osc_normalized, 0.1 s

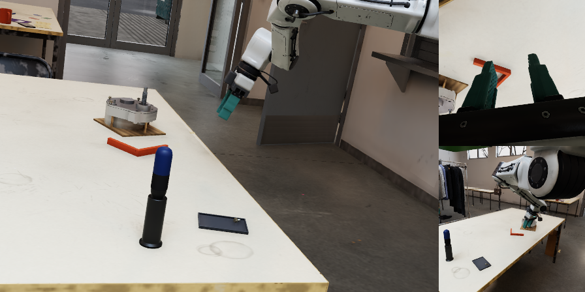R 670 -509 176, 35 -7 -93, 20 98 0, 43. Base. Camera 1249 1092 553, -33 -90 -27, -94 29 17

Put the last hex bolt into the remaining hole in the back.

[0.020, 0.128, -0.042, 0.004, 0.032, 0.072, 0.22, 0.000, 0.000, 0.000]
